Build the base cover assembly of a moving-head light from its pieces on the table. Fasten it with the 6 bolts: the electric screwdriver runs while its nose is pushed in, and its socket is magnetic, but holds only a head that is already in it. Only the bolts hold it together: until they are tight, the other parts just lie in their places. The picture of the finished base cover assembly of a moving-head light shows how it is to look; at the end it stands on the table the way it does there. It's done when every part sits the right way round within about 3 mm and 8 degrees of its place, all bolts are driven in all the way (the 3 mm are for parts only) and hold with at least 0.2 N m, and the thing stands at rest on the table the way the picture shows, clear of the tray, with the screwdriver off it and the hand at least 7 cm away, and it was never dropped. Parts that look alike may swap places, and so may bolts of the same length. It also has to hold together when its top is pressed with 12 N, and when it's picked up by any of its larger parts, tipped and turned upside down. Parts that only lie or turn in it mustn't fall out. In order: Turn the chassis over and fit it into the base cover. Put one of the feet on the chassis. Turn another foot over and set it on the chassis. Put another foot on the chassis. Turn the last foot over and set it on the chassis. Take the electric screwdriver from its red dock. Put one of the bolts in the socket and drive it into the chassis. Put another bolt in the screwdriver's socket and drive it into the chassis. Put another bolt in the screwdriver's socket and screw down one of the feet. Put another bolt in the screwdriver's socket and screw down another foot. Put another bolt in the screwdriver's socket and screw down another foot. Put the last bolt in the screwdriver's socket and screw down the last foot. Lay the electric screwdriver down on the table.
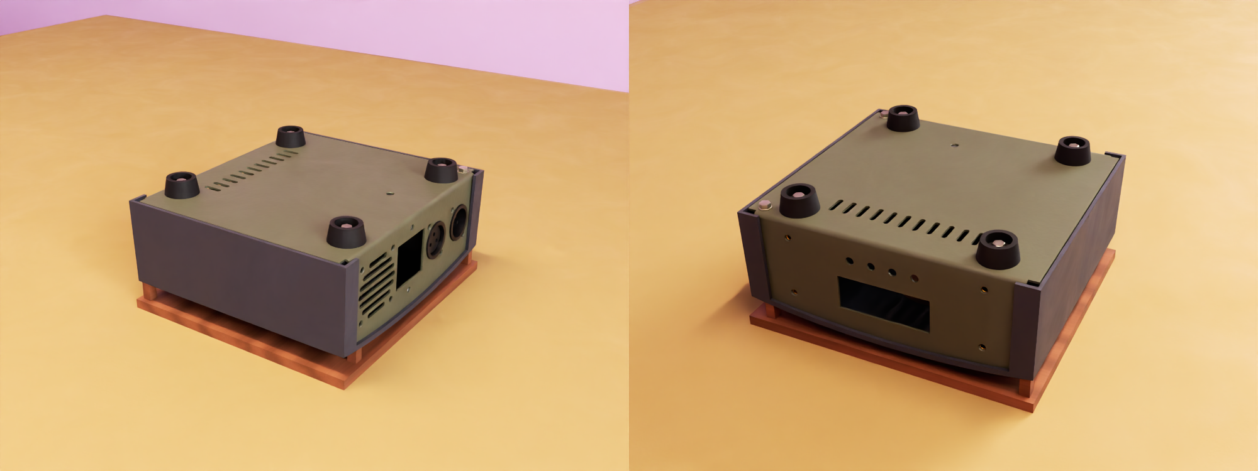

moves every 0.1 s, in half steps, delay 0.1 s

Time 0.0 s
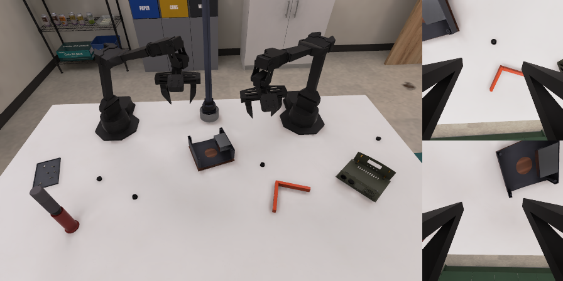C546 R471630424499600501600501504066 L543640417501600501600499503066

R497484502498500497500 L501486502498500504500
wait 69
L503486501497500502468
L516482500496498505500
L538476501494494506500
L572476497495488507500
L608476495493482508500
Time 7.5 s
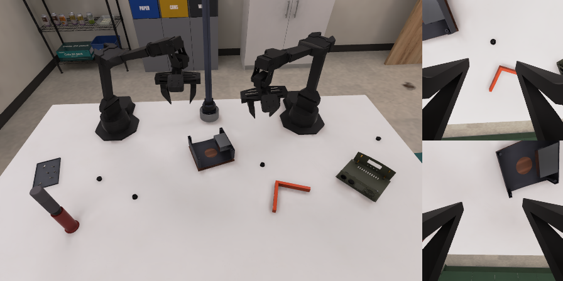C546 R471630424499600501600501504066 L544641417501600501600499504047

L632480492493478508500
L645486490493476508500
L649492489493474508500
L649498489492474507500
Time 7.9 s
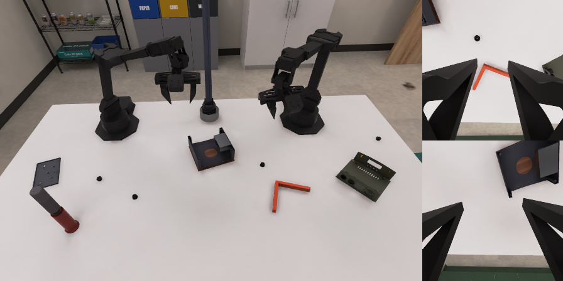C546 R471630424499600501600501504066 L561640415500600501599500514034

L650504491492474507500
L648510495491474505500
L647516493491472505500
L646518491490472503500
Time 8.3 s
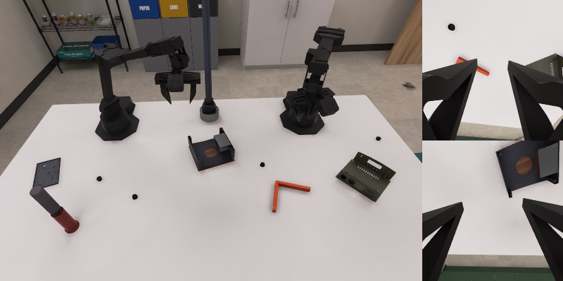C546 R471630424499600501600501504066 L584642413498600500596502526034

L646520489492472502500
L649522489491472501500
L649528489494472501500
L650538487496472500500
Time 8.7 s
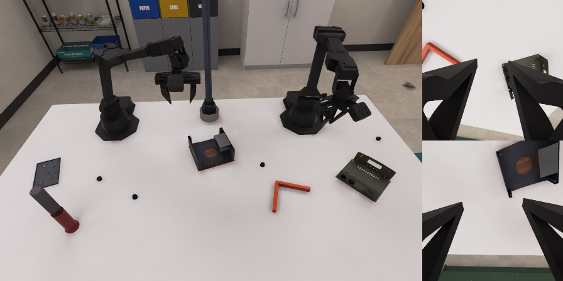C546 R471630424499600501600501504066 L606647411497600498592504539034

L651544488496472500500
L650550491497472499500
L650548491496472500500
L648544488493472500500
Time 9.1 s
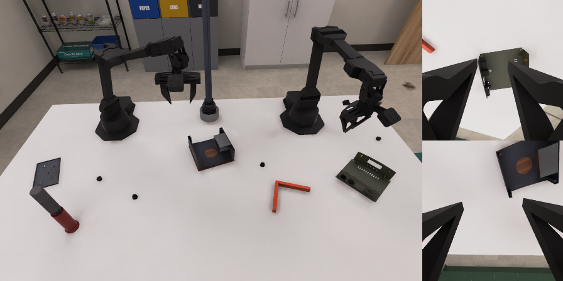C546 R471630424499600501600501504066 L629653409497600495586505551034

L641542487493472500500
L629538487494474497500
L604526488494480497500
L573514490
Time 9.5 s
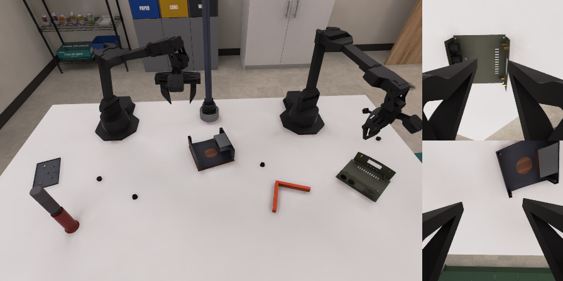C546 R471630424499600501600501504066 L650661408498600494578506563034

L546502492
hold
L514492492
hold
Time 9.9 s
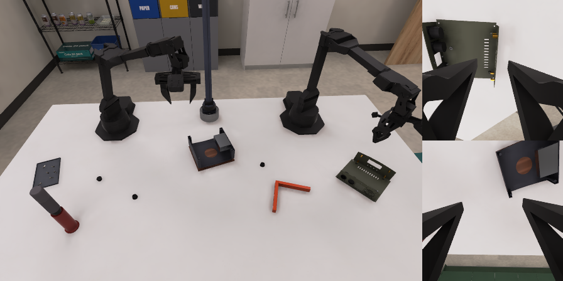C546 R471630424499600501600501504066 L658664408499600493574506567034

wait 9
L507502496497500499500
L506520499
L506544503500498500500
L508570509500496500500
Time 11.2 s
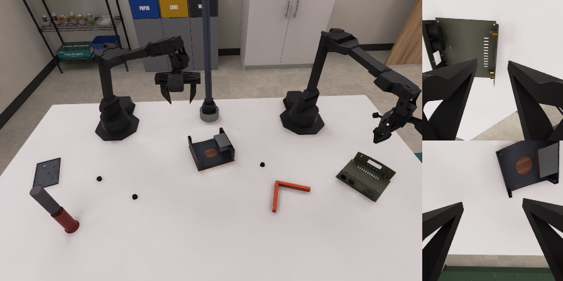C546 R471630424499600501600501504066 L659665407499600492574506567034

L511584510500494500500
L513588511
L512576509
L508556507
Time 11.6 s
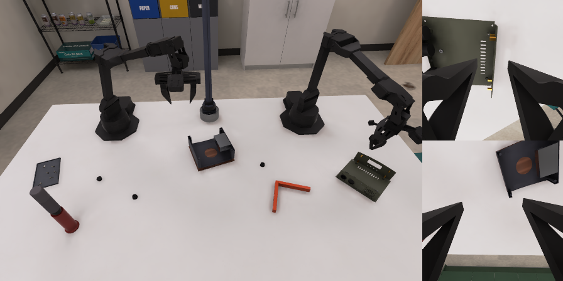C546 R471630424499600501600501504066 L660676408499600493573506568034

L505534504
hold
hold
hold
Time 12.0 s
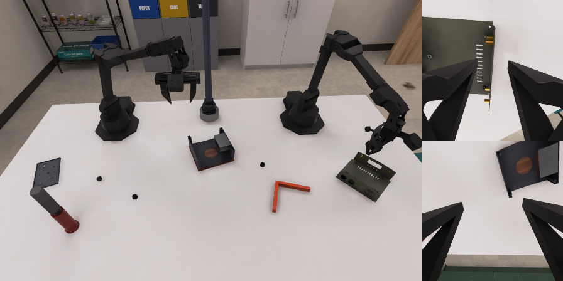C546 R471630424499600501600501504066 L661683409499600493572506569034

hold
hold
L503500501
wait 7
L503506501
L503514501
L503526501
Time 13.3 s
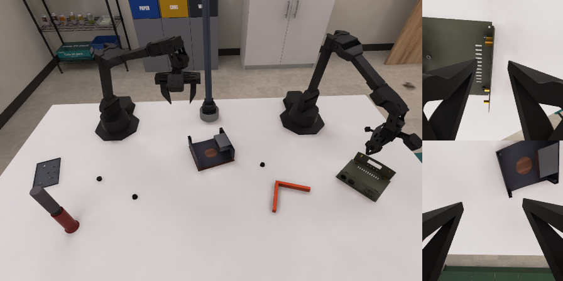C546 R471630424499600501600501504066 L661684409499600493572506569034

L503536501
L503542501
L503544501
L503542501
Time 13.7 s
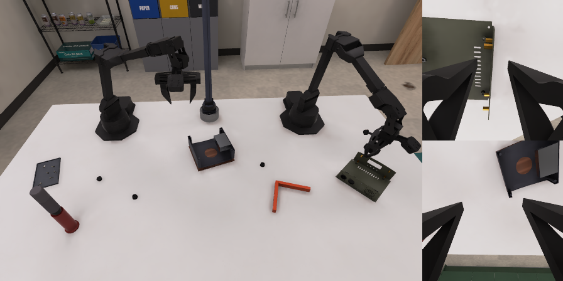C546 R471630424499600501600501504066 L662688409499600493572506569034

L503538501500498500466
L503528501
L502518499
hold
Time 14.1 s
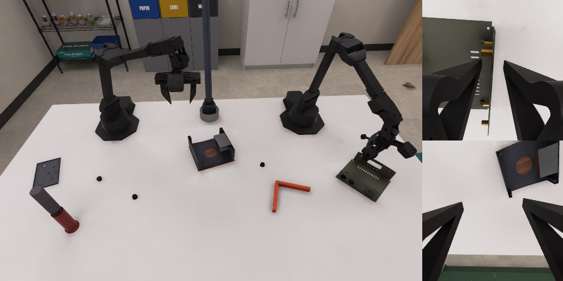C546 R471630424499600501600501504066 L662694409499600493572506569020

hold
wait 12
L503492498499500498500
L505466493494502497500
L500442488491504496500
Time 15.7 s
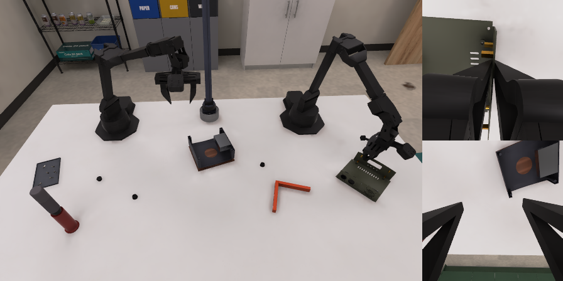C546 R471630424499600501600501504066 L662695409499600493572506569001

L482428490487512498500
L459420489482524501500
L427418487475538508500
L397428491470548513500
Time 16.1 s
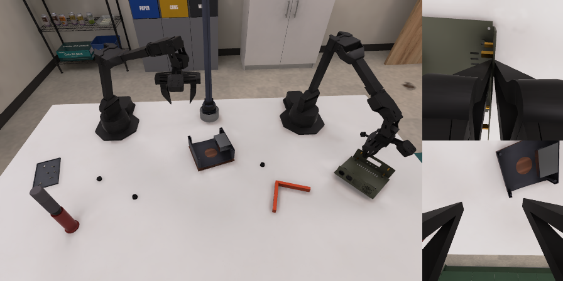C546 R471630424499600501600501504066 L659690409496599491576509564001

L376434494470556515500
L364438494466560517500
L359440492466560517500
L357442493464560518500
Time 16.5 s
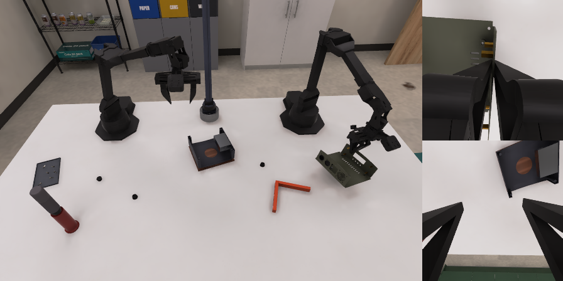C546 R471630424499600501600501504066 L641683409482597481590523536001

L358442495463560519500
L359444497463558519500
L356444499461558520500
L354446500461554520500
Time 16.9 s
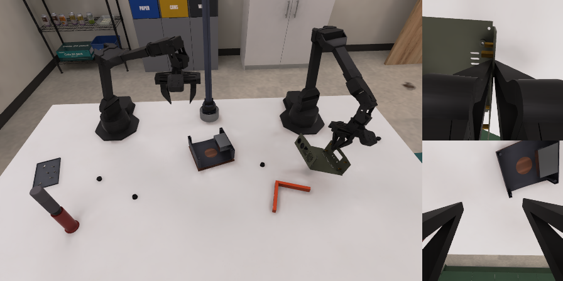C546 R471630424499600501600501504066 L620677408465590475593536501001

L354448500461554520500
L357450498460550519500
L359452497458548520500
L359456497459546521500
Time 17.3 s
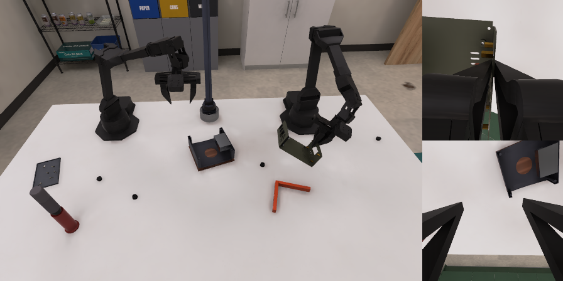C546 R471630424499600501600501504066 L598672408449582473585542467001

L357464498462546522500
L356470496465544523500
L355468494465542523500
L356466491466540522500
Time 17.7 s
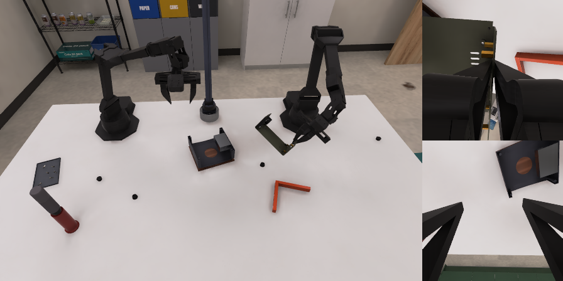C546 R471630424499600501600501504066 L577668408434570473568540439001

L354464492465538523500
L355460490465534523500
L356462491465532523500
L357464493465530523500
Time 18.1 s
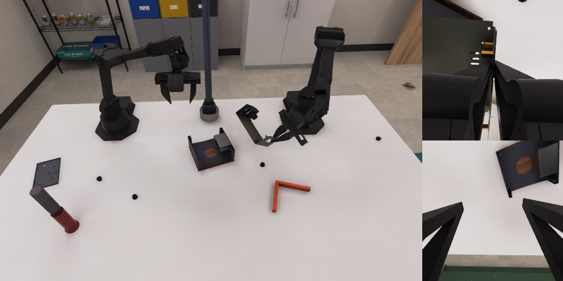C546 R471630424499600501600501504066 L556665408423559477549533419001

L356466496465530523500
R497482502497500495500 L355468497466528522500
R493474504496500493500 L354470495469526523500
R495466507496502486470 L355472494469524523500
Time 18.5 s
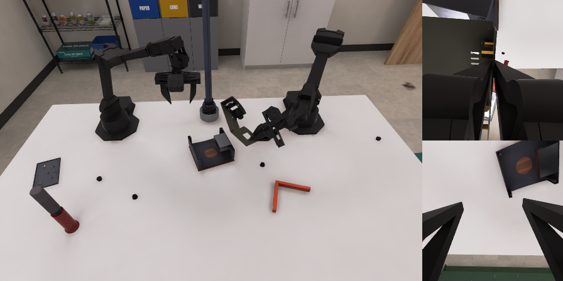C546 R471630424499600501600501504066 L535663409414548482530519407001

R506462515499502475500 L359474492469522523500
R523458524500504461500 L366474493471520522500
R541450534503506442500 L383474494477516520500
R550448538506508434500 L406474497482512517500
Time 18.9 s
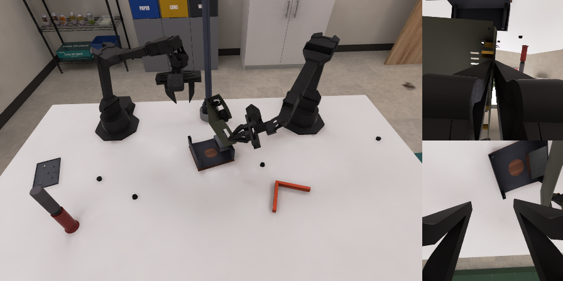C546 R474629426508600502600492503042 L515663408408538487516505401001

R544450535505508441500 L435474496
R527454526504508456500
R510458517
hold
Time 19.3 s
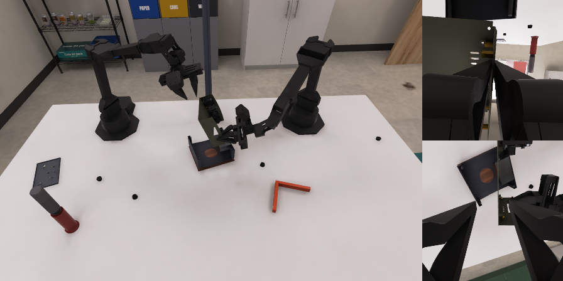C546 R481627430533594506595467498036 L506663409406534490510499401001

hold
R490466506496500489500
R490466506
hold
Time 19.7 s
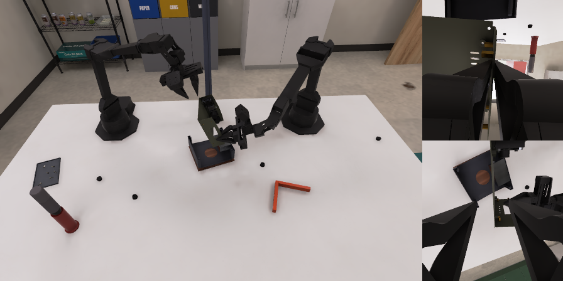C546 R482627430535594507594465497036 L506663409406534490510499401001

hold
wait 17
R492472507495500491500
R496480509
R502490511493502492500
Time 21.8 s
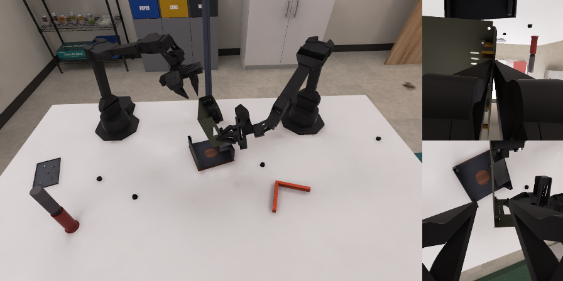C546 R482627430535593506594465497036 L506663409406534490511499401001

R504500511
R509512511494504494500
R510522508 L493474495
R513528506497504495500
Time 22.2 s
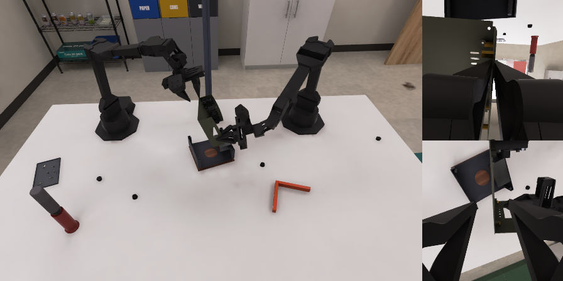C546 R484631431535594505594465497036 L506663409406534490511499401001

R514534504498502497500
R515532503
R514530501
R513528499
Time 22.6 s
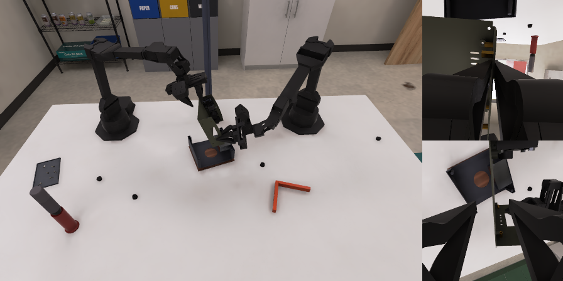C546 R486638431535593504593465496036 L506663409406534490511499401001

R511524498
R507516500
hold
hold
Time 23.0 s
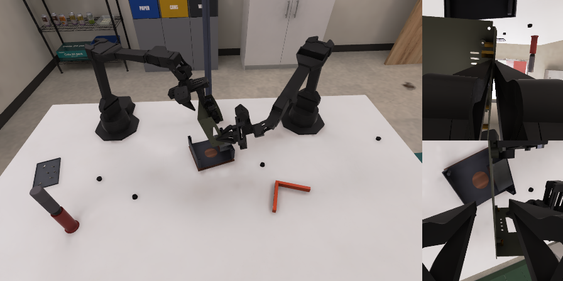C546 R487642431536593504593465495036 L506663409406534490511499401001

R503498501499500498464
hold
hold
hold
hold
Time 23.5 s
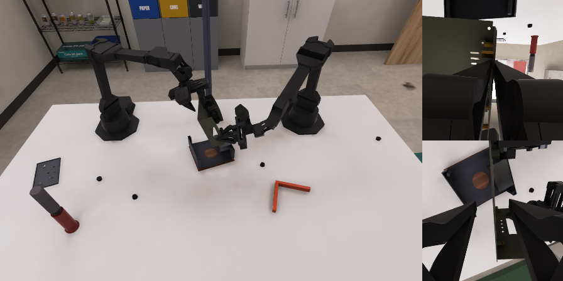C546 R487642431536593504593465495035 L506663409406534490511499401001

hold
hold
hold
hold
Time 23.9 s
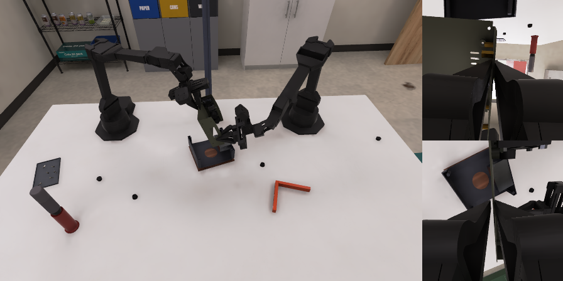C546 R488642431536593504593464495001 L506663409406534490510499401001

hold
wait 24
L494474494501498506529
R501490502 L496476493500498507500
R501482502497500495500 L498476492499498505500
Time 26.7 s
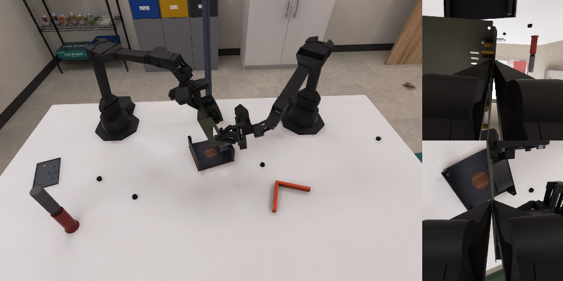C546 R488643431536593504593465495001 L506663409406534490511499401001

R501474502 L501478495493500504500
R502470503498500492500 L505478497
L516468500493502504500
L530456503493502504500
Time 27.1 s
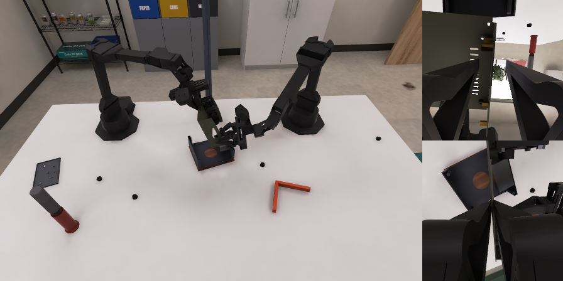C546 R488643431535594504594465495001 L506663408406533489511499401030

L551446507492502507500
R501468502499502491500 L570436508
R501466502507506492500 L583436507
R500462500515510494500 L591438509
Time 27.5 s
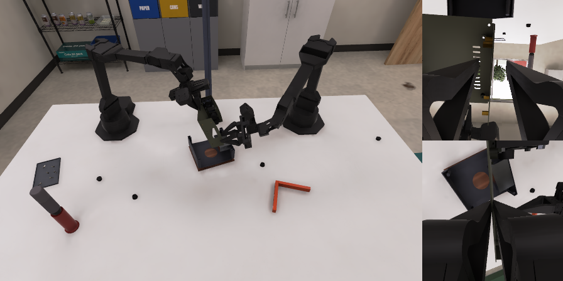C546 R488643431535594504594465495001 L511661409406533490510498401030

R499456498529520495500 L596440509
R499454498542528496500 L598440510494500506536
R498454497555534498500 L606438507
R498452497560536500500 L613438508493500504500
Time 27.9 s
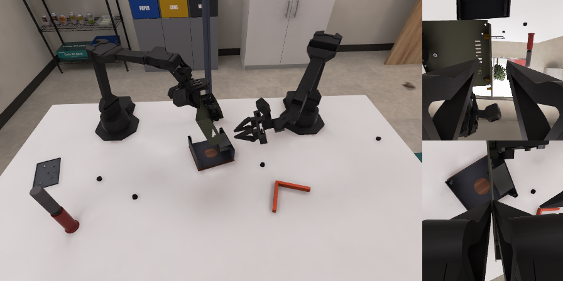C546 R487640432536592513593467483001 L525655409406532490510498401035

R498454497564538502500 L621440508
R498458497562538503500 L622442510492500502500
R498462497562540503500 L602446512496502500500
R497466495562540503500 L575448514501506497500
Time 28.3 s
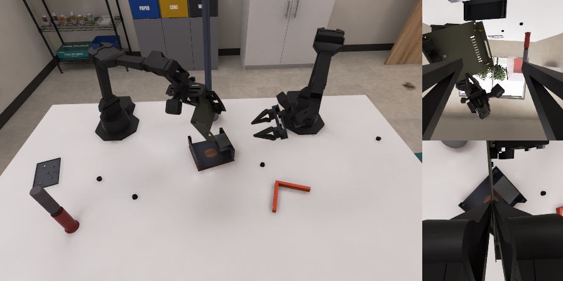C546 R487637431537586535587481455001 L542649410406531490510497401066

R497474495563540505500 L535458528515512486500
R494480494566540506500 L502464538530518476500
R496486493567542507500 L476476551544520460500
R498490492567542507500 L459488561553522448500
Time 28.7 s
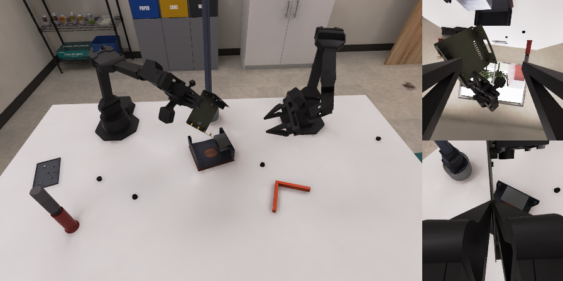C546 R486635430543573553575504434001 L551646413407538497506507400066

R499490491564542507500 L452496568555516435500
R501490490563542505500 L449500571550512427500
R499480491562544503500 L449502576537502421500
R498470492560544500500 L450502578524496419500
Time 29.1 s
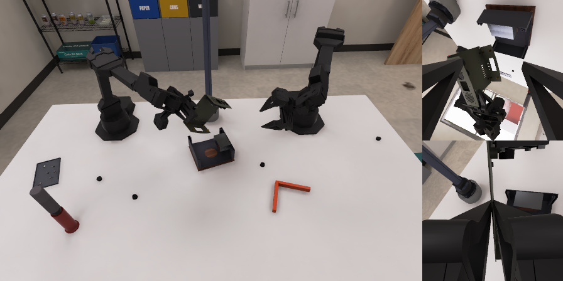C546 R485636428552556564557533425001 L545646423424562520505537407066

R496470493560544500500 L451504579508486419500
R495470491559544498500 L452508581497478423500
R494472490559544498500 L450510580480468433500
R493474488558544496500 L450510580468462445500
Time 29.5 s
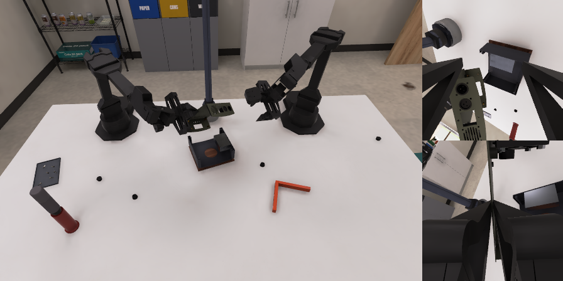C546 R486639426564537567536562431001 L538648435456586525531541414066

R495480487560542495500 L451508579455458463500
R496486486560544495500 L455502577448456482500
R497504483563544498500 L456498575443456501500
R499522478564544499500 L457498574443458517500
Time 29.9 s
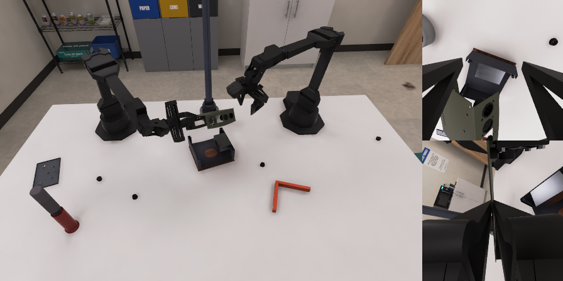C546 R485644424577518561519585450001 L530653447480598502560514421066

R497530474564544499500 L456500567447462533500
R495534471563544498500 L457502562456468544500
R495540471557540499500 L462498554467478547500
R495538475547534498500 L470492543476488542500
